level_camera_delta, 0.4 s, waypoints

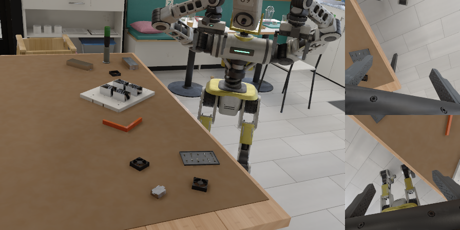R 199 432 1541, 0 100 0, -98 0 22, 110. L 503 387 1428, 0 100 0, 97 0 -22, 110. Base. Camera 818, 5 44 90, 99 -11 0

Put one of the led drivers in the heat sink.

R487500509500505501500 L481500496500504500500 B539496377
